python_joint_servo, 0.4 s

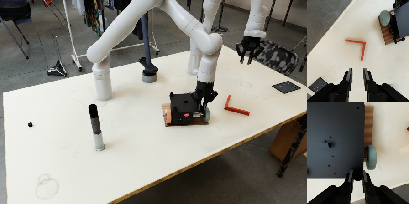R joints 43 45 11 75 -8 61 125, 516 14 122, 0 0 -100, 41 91 0, 18. L joints 3 18 -5 88 1 74 38, 488 283 291, 0 0 -100, -71 -70 0, 24. Camera 1190 -627 787, -71 39 -59, 48 88 1
right.servo_j([0.742, 0.784, 0.184, 1.301, -0.146, 1.070, 2.181])
right.gripper.move(0.018)
left.servo_j([0.047, 0.317, -0.080, 1.533, 0.023, 1.296, 0.657])
left.gripper.move(0.024)

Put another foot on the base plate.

right.servo_j([0.741, 0.785, 0.182, 1.304, -0.145, 1.067, 2.182])
right.gripper.move(0.032)
left.servo_j([0.047, 0.318, -0.080, 1.531, 0.022, 1.299, 0.658])
